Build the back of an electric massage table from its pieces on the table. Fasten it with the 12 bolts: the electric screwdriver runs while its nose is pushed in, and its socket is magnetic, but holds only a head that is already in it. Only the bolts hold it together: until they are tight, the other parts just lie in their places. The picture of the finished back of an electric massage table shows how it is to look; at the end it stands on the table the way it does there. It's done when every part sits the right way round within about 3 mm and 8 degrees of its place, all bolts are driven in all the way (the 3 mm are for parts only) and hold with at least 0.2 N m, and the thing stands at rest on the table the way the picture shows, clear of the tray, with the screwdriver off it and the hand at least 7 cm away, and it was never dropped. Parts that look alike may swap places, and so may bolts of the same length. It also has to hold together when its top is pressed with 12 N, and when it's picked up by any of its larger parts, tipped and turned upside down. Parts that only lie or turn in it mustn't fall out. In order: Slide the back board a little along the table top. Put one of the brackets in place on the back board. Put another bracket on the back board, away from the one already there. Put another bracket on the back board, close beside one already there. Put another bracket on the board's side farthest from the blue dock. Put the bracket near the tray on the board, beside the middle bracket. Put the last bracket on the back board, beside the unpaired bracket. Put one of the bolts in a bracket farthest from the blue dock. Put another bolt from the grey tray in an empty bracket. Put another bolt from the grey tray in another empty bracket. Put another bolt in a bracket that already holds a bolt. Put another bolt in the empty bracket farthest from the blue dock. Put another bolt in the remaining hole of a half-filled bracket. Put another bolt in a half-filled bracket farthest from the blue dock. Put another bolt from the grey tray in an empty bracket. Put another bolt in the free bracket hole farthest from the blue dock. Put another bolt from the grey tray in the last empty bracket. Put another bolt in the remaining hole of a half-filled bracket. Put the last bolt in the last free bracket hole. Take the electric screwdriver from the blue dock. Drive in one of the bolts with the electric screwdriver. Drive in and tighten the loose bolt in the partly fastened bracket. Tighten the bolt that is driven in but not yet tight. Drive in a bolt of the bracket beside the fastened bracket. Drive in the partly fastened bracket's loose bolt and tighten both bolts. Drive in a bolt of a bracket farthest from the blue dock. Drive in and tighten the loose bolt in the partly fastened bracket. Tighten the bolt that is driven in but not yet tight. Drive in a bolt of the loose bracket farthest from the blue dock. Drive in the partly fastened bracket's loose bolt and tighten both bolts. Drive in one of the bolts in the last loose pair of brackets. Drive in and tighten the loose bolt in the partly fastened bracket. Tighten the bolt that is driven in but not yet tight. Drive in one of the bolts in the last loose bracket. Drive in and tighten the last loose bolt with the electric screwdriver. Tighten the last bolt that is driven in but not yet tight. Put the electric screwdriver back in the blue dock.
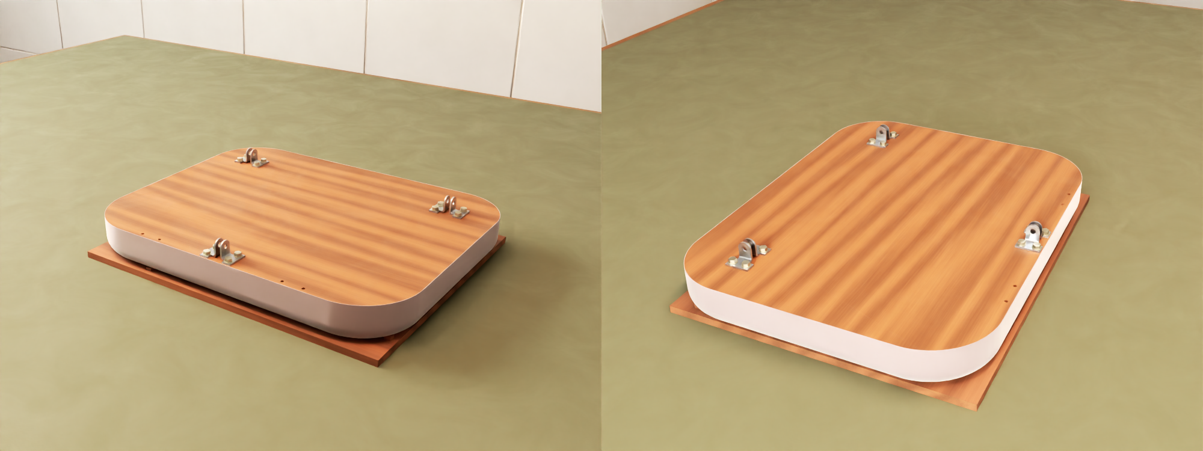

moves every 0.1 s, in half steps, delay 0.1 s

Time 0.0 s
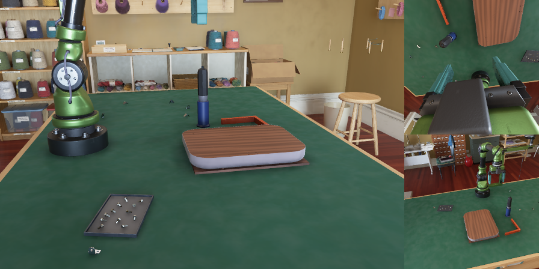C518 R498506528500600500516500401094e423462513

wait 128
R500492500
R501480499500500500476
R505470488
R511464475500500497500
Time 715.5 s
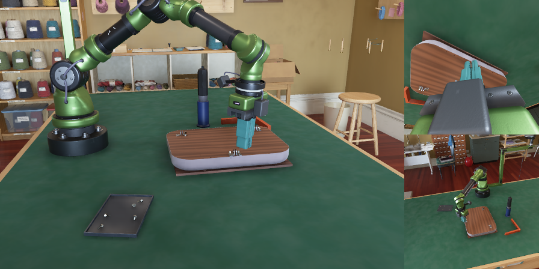C518 R524576460494600506435500424005e470493503

hold
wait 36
R500502500
R501506499
R501510499
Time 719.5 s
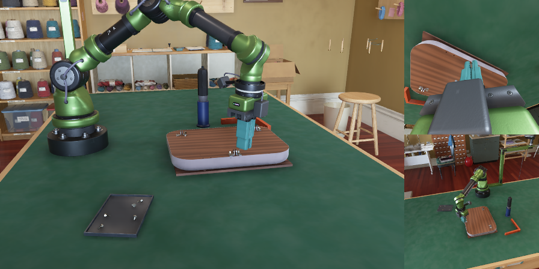C518 R524576460494600506436500424005e471493503

R501510499
R500508500
R500508500
R500508500
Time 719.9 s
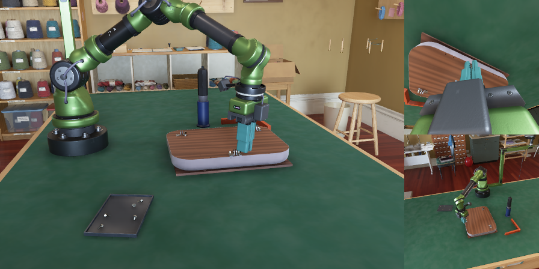C518 R524578460494600505436500424005e471494503

R500508503
hold
R501502501
R500502500
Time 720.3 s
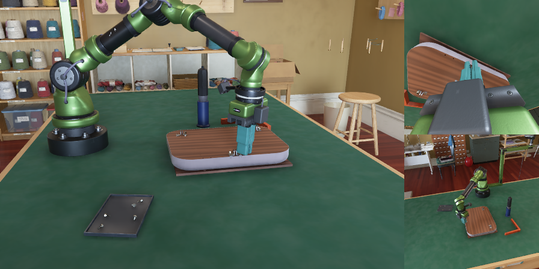C518 R525580461494600506435500424005e471495503

R500502500
R500502500
R500502500
R500502500
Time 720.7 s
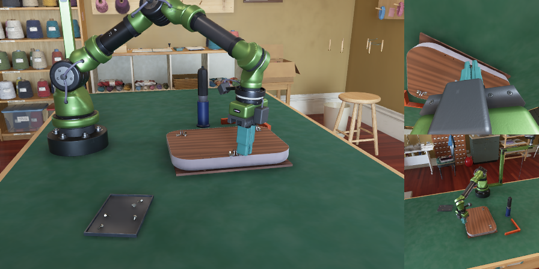C518 R525580461494600506436500424005e471495503

hold
hold
hold
hold
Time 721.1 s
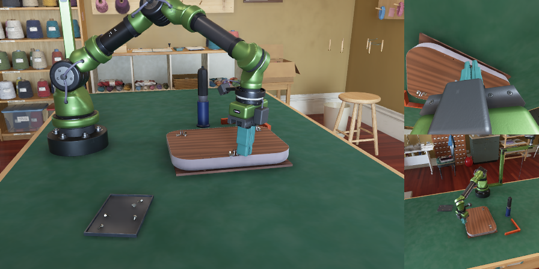C518 R525580461494600506435500424005e472495503

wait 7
R500502500
R500504500
R500504500
R499504499
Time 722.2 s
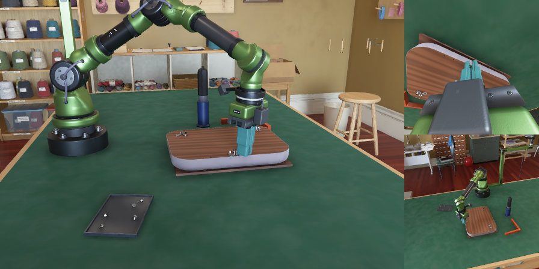C518 R525581461494600506435500424005e472495503

R499506499
hold
hold
hold
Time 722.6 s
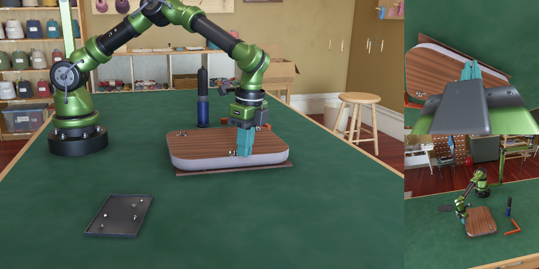C518 R524581461494600506435500424005e472495503

hold
hold
hold
hold
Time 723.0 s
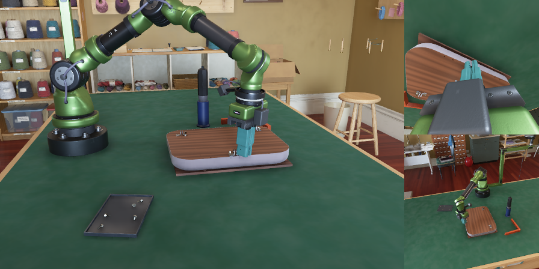C518 R524581461494600506435500424005e472495503

hold
R500504500499500501509
R500502500
R500502500500500500500
hold
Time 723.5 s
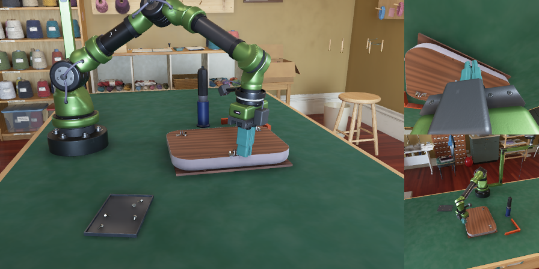C518 R524581461493600505435500424005e472495503

hold
hold
hold
hold
hold
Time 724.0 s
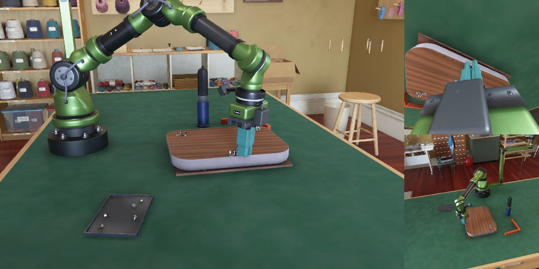C518 R524581461493600506435500424005e472495503

hold
hold
R500502500500500500514
R500502500500500500506
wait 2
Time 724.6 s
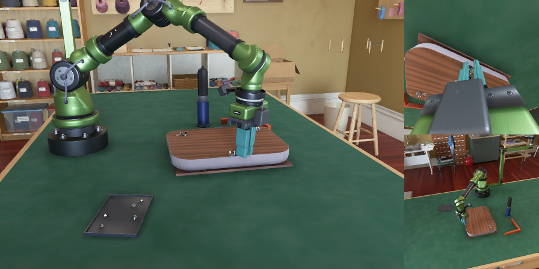C518 R524581461493600506435500424019e472495503

R500500500500500500497
hold
hold
hold
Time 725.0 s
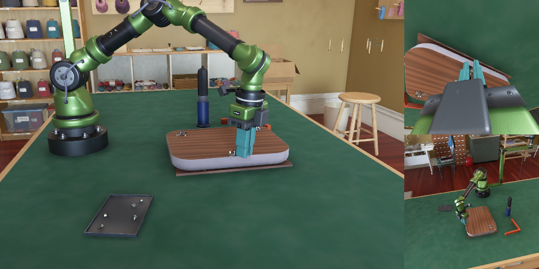C518 R524581461493600506435500424016e472495503

R500500500500500500497
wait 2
R500500500500500500509
R500500500500500500497
hold
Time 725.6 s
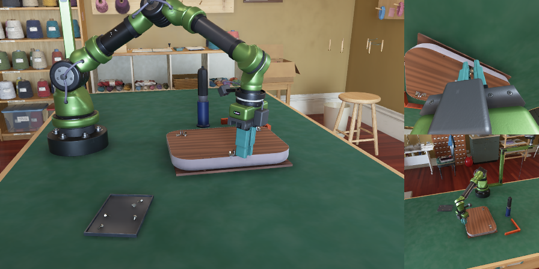C518 R524581461493600506435500424013e472495503

hold
R500498500500500500509
hold
hold
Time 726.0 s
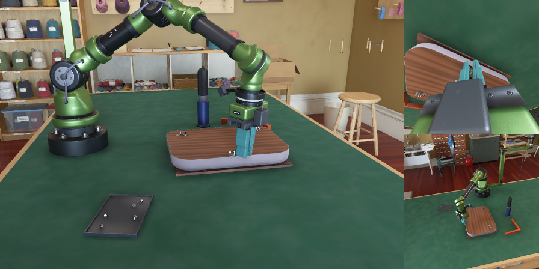C518 R524581461493600506435500424010e472495503

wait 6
R500500500500500500503
hold
hold
hold
R500500500500500500503
R500500500500500500503
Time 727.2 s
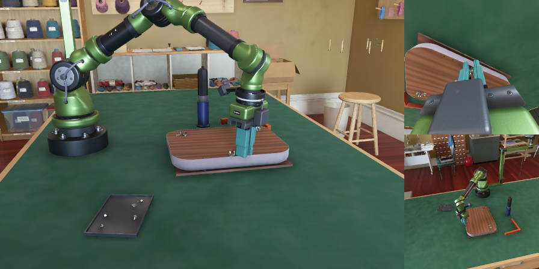C518 R524581461493600506435500424013e472495503

R500500500500500500503
R500500500500500500497
hold
hold
R500500500500500500509
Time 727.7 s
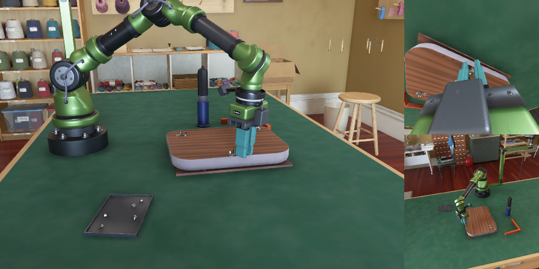C518 R524581461493600506435500424013e472495503

hold
hold
hold
R500500500500500500497
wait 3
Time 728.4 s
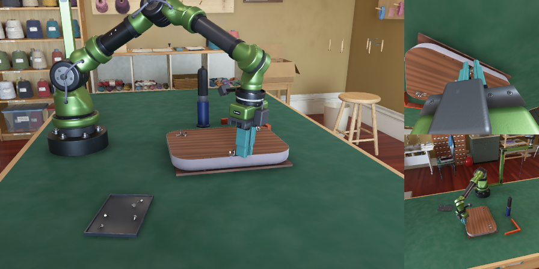C518 R524581461493600506435500424012e472495503

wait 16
R500496500
R500486500
R497474497500500500497
R491462495499498499509
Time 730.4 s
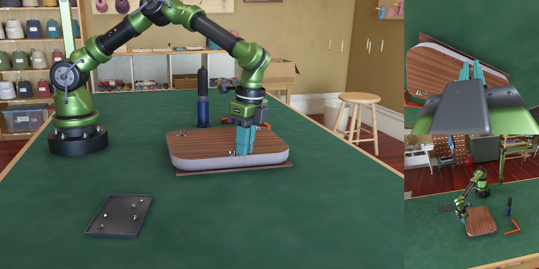C518 R524578460493600506435500424012e471494503

R474458482499494499500
R448460462499490499500
R429468444499488499503
R420476436499488499500
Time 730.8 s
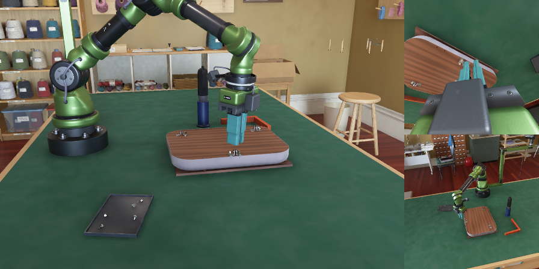C518 R514570453495600504441500420011e464486501

R419486435499488499500e468470479
R419494435499488499500
R417498436499488499500
R415500439499488499500
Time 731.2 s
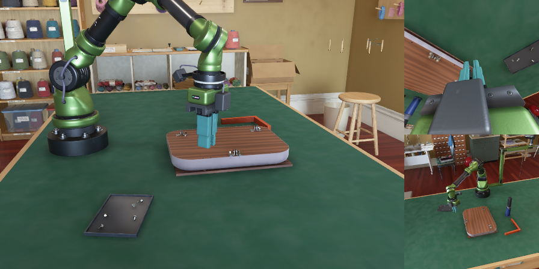C518 R497568439496600502448500415010e457480496

R415504439499488499500
R417510436499488499500
R420516436499490499500
R423524436499490499500
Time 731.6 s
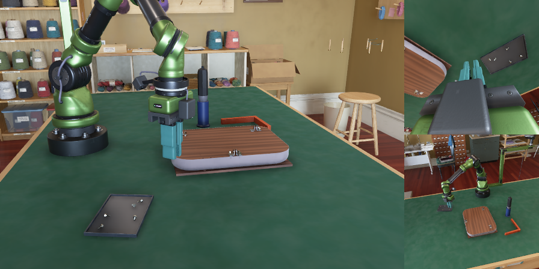C518 R479570426497600501456500410010e451477488

R426528436499488499500
R427532437499488499500
R432534444499490499500
R444534455499492499500
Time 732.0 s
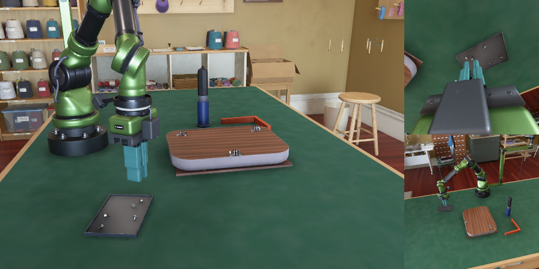C518 R463577413499600500463500407010e448480478

R457536467500492497500e497518468
R470534476499494499500
R482530484499496499500
R493526493
